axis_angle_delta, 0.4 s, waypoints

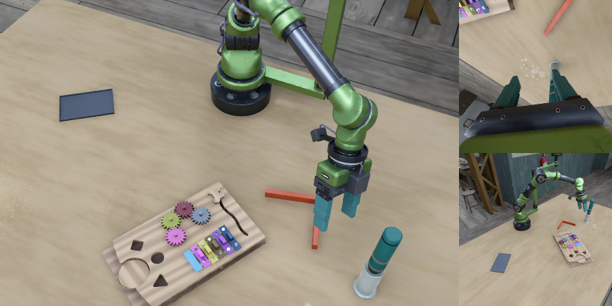R 396 369 183, 33 11 -94, -83 51 -24, 66. Camera 936 397 993, -57 -26 -78, -42 91 0

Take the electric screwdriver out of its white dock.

position: -0.5 6.4 2.6; rotation: 0.97 -0.07 -0.25 19.1
